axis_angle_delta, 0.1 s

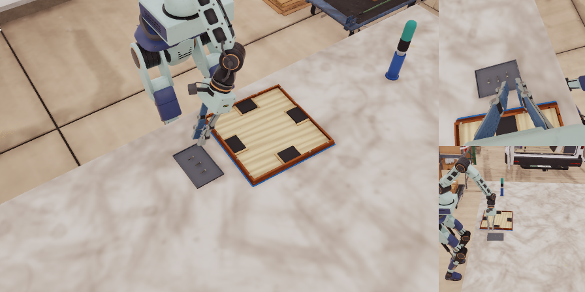R 450 -208 70, -1 -41 -91, -100 1 1, 20. Base. Camera 1214 -636 1099, -53 34 -78, 56 83 -1

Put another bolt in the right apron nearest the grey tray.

position: 0.5 -1.8 -0.9; rotation: -1.00 0.00 0.06 18.1; gripper: 2.3
base: 0.0 0.0 0.0
